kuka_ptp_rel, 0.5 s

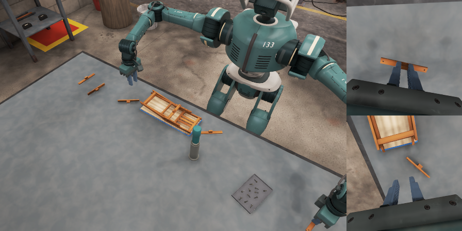R joints 112 87 -117 101 -90 84 -76, 380 -487 871, 0 0 -100, 100 0 0, 26. L joints 93 55 -109 57 -79 77 -105, 536 488 835, 0 -1 -100, 97 -26 0, 17. Torso joints 329. Base. Camera 1042 218 1704, -54 -36 -76, -56 83 0

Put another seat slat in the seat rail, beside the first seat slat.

R: PTP_REL {A1 0.03, A2 0.03, A3 0.03, A4 0.06, A5 -0.01, A6 0.05, A7 0.03}
L: PTP_REL {A1 2.44, A2 0.70, A3 0.62, A4 1.09, A5 -0.61, A6 2.75, A7 0.51}
L: GRIP(12.2)
